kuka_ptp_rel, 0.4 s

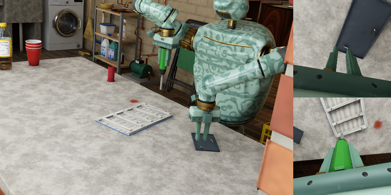R joints 141 36 -104 116 -92 104 -138, 430 -129 1019, -1 0 -100, 0 -100 0, 31. L joints 124 33 -129 100 -97 72 -88, 535 196 810, 0 1 -100, -81 59 0, 20. Torso joints 203. Base. Camera 1631 916 1415, -69 -64 -34, -70 70 9

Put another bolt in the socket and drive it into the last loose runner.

R: PTP_REL {A1 -0.03, A2 -0.45, A3 0.06, A4 -0.24, A5 0.04, A6 0.03, A7 0.16}
R: GRIP(20.7)
L: PTP_REL {A1 -0.05, A2 0.27, A3 -0.05, A4 -0.01, A5 0.02, A6 -0.12, A7 -0.22}
SET_base({forward 2.7, left 20.2, turn_left -0.05})
